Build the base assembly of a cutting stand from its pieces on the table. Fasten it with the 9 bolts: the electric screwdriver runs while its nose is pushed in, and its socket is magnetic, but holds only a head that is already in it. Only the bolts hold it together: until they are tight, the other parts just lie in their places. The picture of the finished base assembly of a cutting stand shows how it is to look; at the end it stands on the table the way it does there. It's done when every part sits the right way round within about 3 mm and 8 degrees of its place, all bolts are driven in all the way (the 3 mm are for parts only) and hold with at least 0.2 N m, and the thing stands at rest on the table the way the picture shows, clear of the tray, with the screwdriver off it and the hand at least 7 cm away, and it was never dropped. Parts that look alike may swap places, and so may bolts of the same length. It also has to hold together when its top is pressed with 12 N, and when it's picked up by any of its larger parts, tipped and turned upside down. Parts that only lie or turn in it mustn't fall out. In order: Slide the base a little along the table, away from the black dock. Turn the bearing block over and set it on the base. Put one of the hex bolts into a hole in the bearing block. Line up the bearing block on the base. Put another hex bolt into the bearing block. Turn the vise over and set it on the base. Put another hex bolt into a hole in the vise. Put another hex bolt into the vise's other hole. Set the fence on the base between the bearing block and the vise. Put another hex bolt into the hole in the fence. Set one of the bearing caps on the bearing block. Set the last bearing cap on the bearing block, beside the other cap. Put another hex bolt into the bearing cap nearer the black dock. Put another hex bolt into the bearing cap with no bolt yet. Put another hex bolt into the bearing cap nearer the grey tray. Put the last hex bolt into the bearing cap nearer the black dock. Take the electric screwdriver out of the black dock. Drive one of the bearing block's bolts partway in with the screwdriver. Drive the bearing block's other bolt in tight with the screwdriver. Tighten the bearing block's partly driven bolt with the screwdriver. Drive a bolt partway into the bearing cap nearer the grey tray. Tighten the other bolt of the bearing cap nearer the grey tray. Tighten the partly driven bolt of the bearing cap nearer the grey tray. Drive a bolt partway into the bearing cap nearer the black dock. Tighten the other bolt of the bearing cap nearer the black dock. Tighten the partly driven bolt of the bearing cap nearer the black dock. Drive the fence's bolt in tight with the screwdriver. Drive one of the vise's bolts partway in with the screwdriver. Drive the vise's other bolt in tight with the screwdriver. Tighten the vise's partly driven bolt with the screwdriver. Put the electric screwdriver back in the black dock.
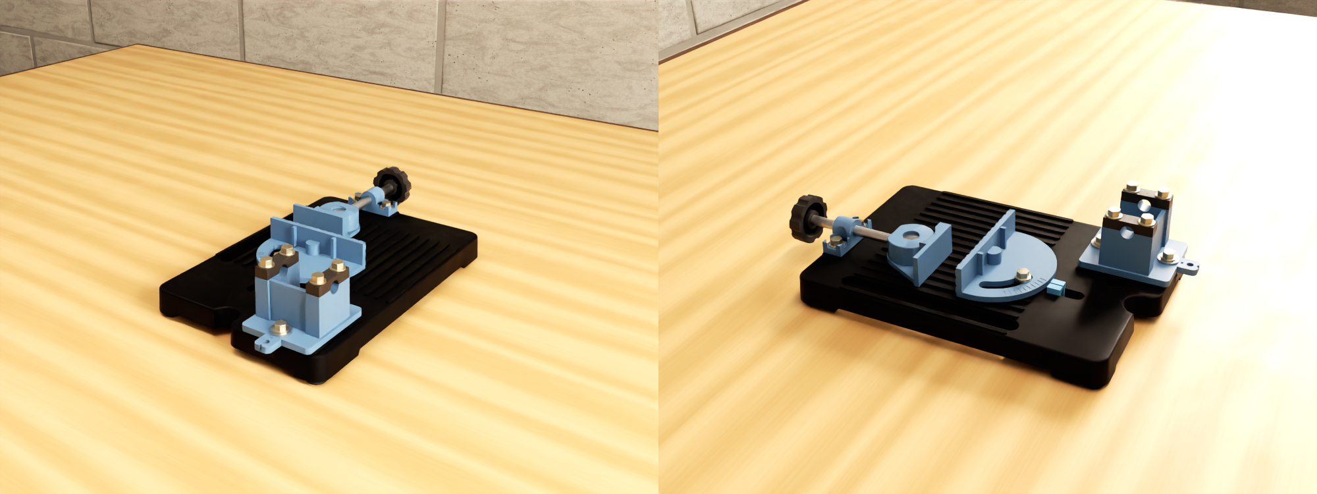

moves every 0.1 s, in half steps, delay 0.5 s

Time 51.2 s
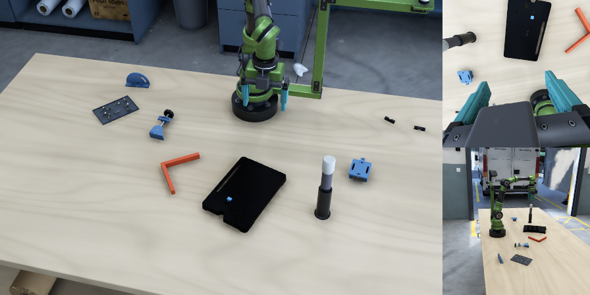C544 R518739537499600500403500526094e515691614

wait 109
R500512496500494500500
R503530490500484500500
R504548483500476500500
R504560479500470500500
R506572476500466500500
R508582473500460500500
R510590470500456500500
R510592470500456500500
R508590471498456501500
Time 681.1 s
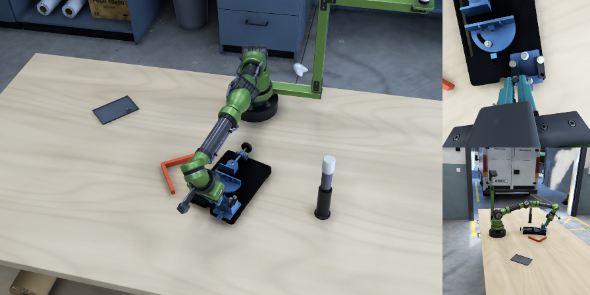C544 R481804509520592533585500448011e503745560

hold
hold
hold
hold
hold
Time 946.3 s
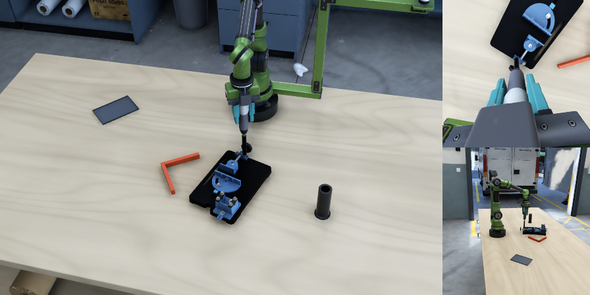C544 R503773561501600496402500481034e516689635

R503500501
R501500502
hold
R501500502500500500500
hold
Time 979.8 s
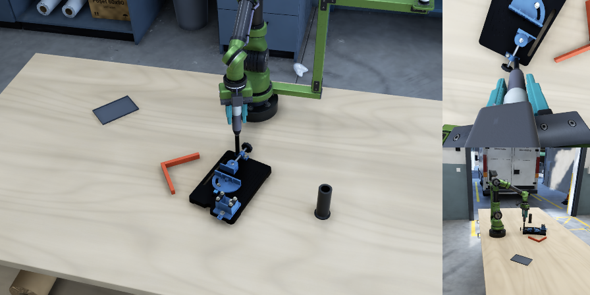C544 R498777565500600496400499490034e516689637

hold
hold
hold
hold
hold
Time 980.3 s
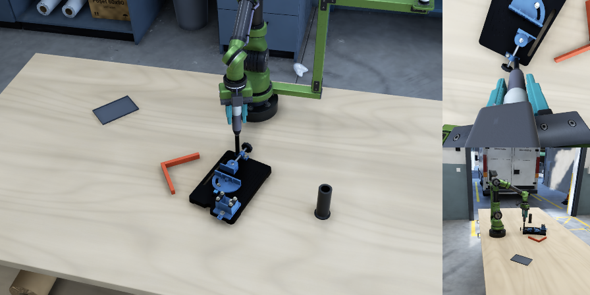C544 R498777565500600496400499490034e516689637

hold
hold
hold
hold
hold
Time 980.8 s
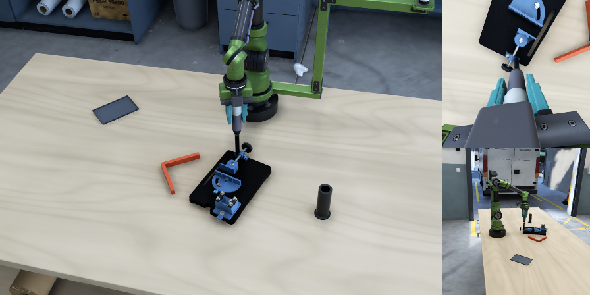C544 R498777565500600496400499490034e516689637

hold
hold
hold
hold
hold
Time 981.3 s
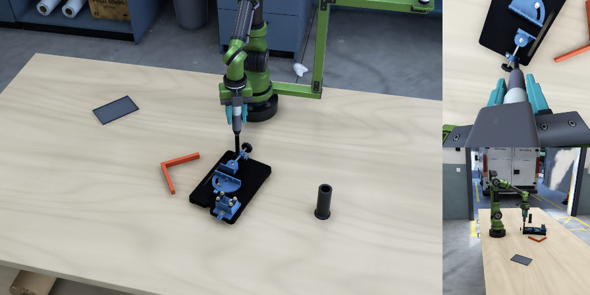C544 R498777565500600496400499490034e516689637

hold
hold
hold
hold
hold
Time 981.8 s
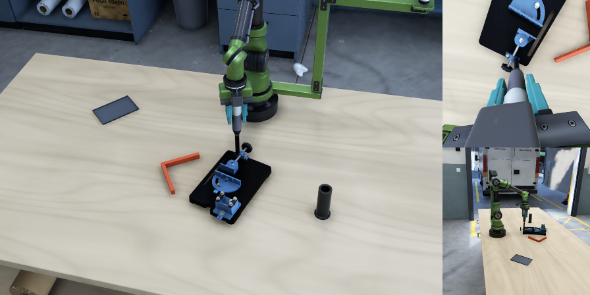C544 R498777565500600496400499490034e516689637

hold
hold
hold
hold
hold
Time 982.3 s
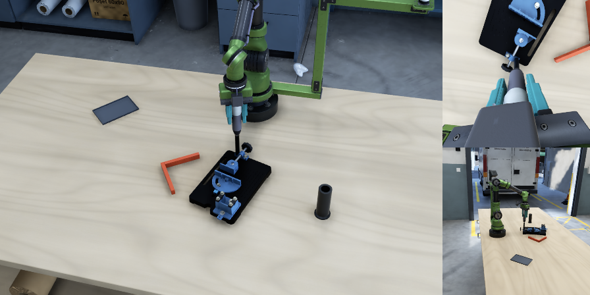C544 R498777565500600496400499490034e516689637

hold
hold
hold
hold
hold
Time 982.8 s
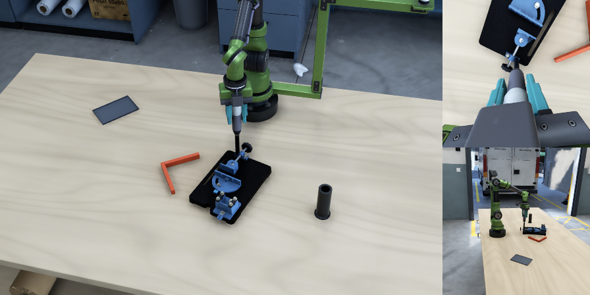C544 R498777565500600496400499490034e516689637

hold
R500496500
R501484502
R501474502
R502464499
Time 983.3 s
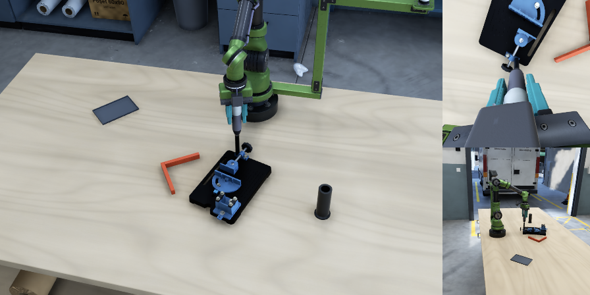C544 R498777565500600496400499490034e516689637

R508462493499496498500
R519468488499490498500
R526486485500486500500
R529506482500486500500
R521518487500492500500
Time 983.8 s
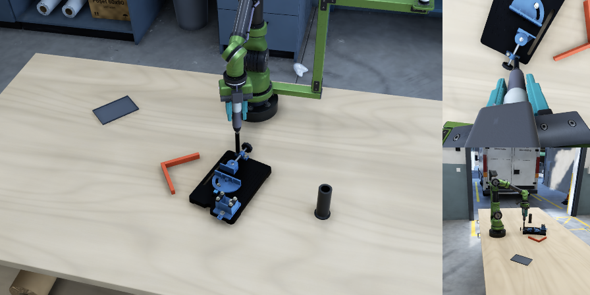C544 R498772565500600496400500491034e517689639

R507520495
R500514500
hold
hold
R500498500
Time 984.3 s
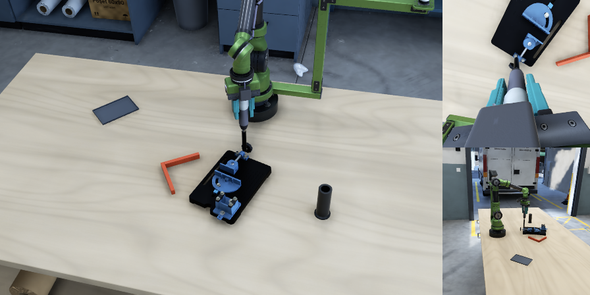C544 R504769562501600496402500481034e517689638

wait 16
R500500500
R499504498
R501506497
R500506500
R500504500
R500504500
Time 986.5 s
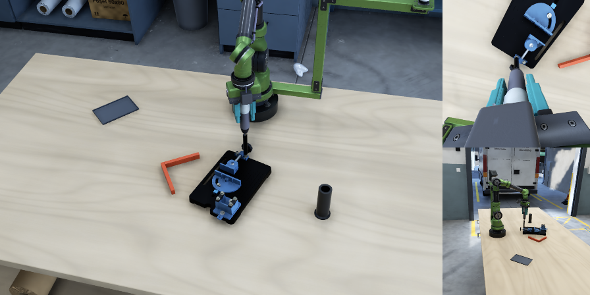C544 R504772561501600496402500481034e516689636

R500506500
R500506500
R500508500
hold
hold
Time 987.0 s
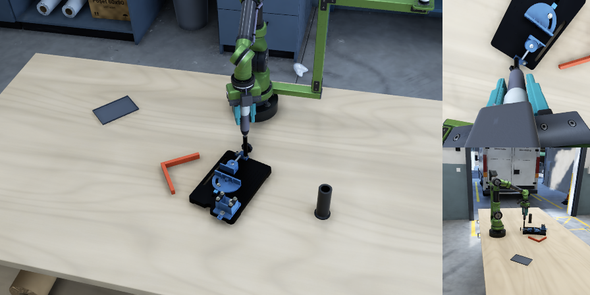C544 R504774561501600496402500481034e516689635

R501508502
hold
hold
R500504500
R500506500
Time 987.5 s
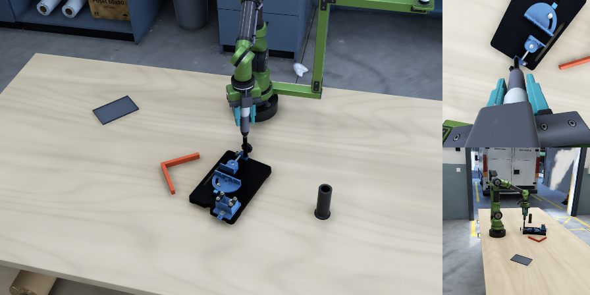C544 R504775561501600496402500481034e516689635

R500508500
hold
R501508502
hold
hold
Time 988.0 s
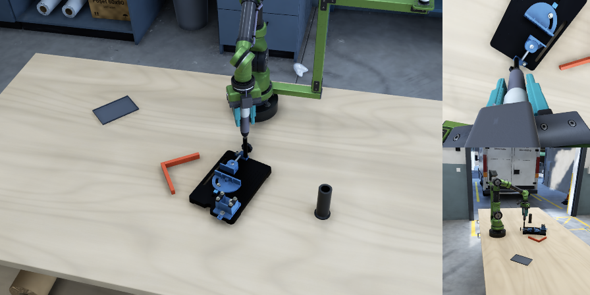C544 R504775561501600496402500481034e516689635

R500508500
hold
hold
hold
R501508502
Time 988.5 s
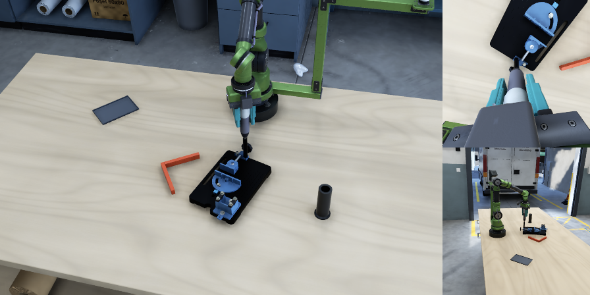C544 R504776561501600496402500481034e516689634

hold
hold
R500508500
hold
R501508502500500500500
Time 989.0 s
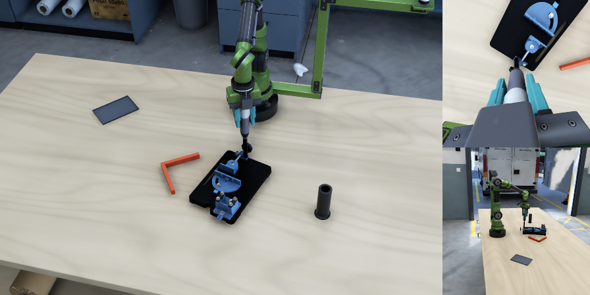C544 R504776561501600496402500481034e516689634

hold
R500508500
R500510500
hold
hold
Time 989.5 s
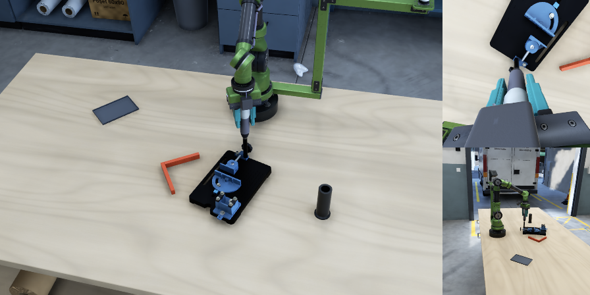C544 R504777561501600496402500480034e516689634

R501508502
hold
hold
hold
hold
